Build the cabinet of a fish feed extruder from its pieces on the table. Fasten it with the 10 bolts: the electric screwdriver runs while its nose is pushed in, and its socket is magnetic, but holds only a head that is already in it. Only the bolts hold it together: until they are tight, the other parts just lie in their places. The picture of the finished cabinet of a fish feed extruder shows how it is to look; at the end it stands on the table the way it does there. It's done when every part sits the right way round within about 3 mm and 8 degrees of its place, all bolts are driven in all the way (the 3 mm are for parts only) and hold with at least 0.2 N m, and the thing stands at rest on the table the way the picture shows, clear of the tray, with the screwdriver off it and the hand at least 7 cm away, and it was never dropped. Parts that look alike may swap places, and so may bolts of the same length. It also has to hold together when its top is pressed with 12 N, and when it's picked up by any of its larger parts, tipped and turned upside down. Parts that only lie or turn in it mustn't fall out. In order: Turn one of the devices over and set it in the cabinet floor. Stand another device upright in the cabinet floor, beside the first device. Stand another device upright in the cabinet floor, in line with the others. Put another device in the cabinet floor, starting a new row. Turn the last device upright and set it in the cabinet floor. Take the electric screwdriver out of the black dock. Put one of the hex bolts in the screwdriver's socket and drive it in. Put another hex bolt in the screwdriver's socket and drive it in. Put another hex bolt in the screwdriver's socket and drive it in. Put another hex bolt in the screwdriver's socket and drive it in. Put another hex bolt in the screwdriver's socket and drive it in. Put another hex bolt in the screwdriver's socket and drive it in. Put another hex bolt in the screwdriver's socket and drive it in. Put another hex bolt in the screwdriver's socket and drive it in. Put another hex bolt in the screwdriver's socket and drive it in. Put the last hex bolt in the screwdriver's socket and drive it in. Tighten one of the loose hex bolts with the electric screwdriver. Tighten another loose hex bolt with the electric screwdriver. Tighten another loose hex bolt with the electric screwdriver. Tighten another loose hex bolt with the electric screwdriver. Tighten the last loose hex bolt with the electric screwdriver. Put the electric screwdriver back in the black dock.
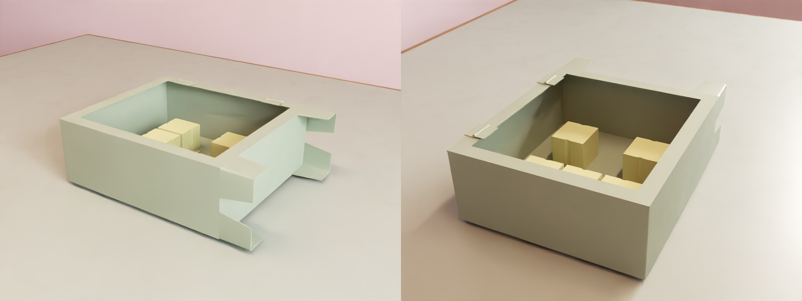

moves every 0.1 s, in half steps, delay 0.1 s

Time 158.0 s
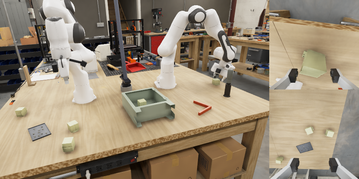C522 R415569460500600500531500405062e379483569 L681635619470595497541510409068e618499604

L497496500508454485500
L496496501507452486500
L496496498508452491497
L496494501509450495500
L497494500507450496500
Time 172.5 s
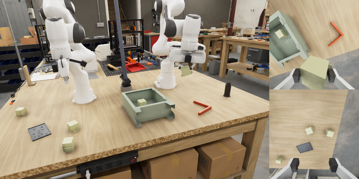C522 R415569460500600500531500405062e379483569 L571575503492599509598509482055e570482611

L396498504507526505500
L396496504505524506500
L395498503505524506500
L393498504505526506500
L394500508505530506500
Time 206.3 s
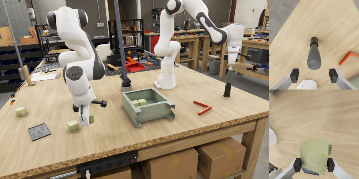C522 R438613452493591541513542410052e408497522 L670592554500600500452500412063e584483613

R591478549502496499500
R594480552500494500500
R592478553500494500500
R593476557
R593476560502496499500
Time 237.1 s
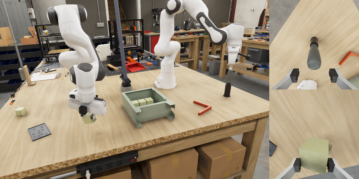C522 R435620457487599511597515479052e406491531 L670592554500600500452500412063e584483613

R585484522494446490500
R583484527495446491500
R581482528495446491500
R577480529494446492500
R570480533493446495500
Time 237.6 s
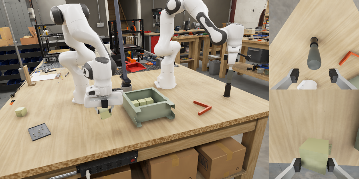C522 R458616462493600501596506529052e410490535 L670592554500600500452500412063e584483613

R564480538492448496500
R562480545492448496500
R563484549492446496500
R563486549492446499500
R563486549492446499500
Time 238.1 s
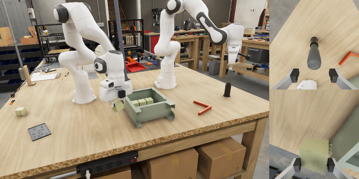C522 R475611472498600491570507571052e412488541 L670592554500600500452500412063e584483613

R563482549490446501500
R558482550490446501500
R554482548488448502500
R553484544488448505500
R555486543488448505500
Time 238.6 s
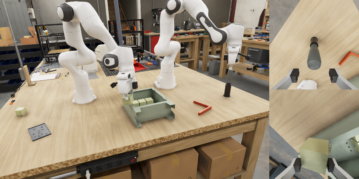C522 R491607485504598482527516595052e415486547 L670592554500600500452500412063e584483613

R552486543488448505500
R549492542487450506500
R544508536488454508500
R532532528490464506500
R516554515494480502500
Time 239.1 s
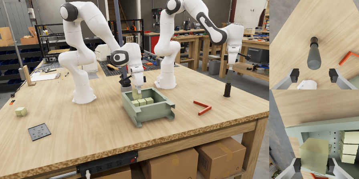C522 R504605496508596474480528594052e418487548 L670592554500600500452500412063e584483613

R506568508500492500500
R501570502
R501558502
R501538502
R500520503
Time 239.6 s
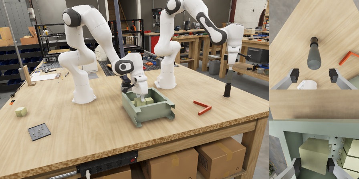C522 R507621499510596472470529591052e424494536 L670592554500600500452500412063e584483613

R500506500
hold
R500500500
R500500500498500501500
hold
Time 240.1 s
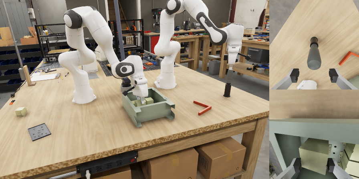C522 R507624499510596472470529591052e426495534 L670592554500600500452500412063e584483613

hold
hold
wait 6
R500504500
R500512500
R498526501e516512491
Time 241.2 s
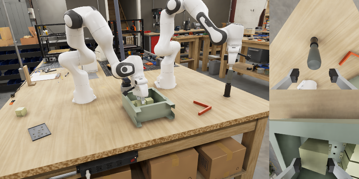C522 R507624499509596472470530591052e426495534 L670592554500600500452500412063e584483613

R498538501
R500540503
R498534501
R500524500
R500520500
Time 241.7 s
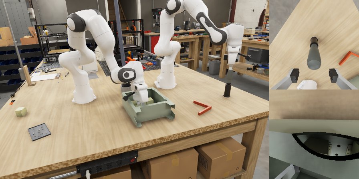C522 R507633499509595472470530591052e431500530 L670592554500600500452500412063e584483613

R501512502
R500506500
hold
R500500503
R501500502
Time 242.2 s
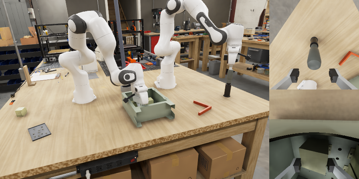C522 R507636499509595472470530591052e433502529 L670592554500600500452500412063e584483613

R498500501
R497502500
R500502500
R500504500
hold
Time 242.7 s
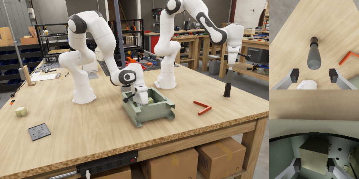C522 R507636499509595472470530591052e433502529 L670592554500600500452500412063e584483613

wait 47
R500502500500500500514
R500502500500500500510
hold
hold
R500496500
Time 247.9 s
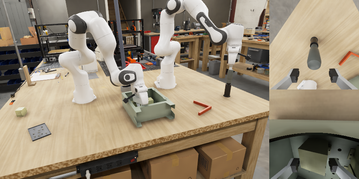C522 R507637499509595472470530591062e433502528 L670592554500600500452500412063e584483613

R500490500
R500478500
R500460497
R502440496
R500422497
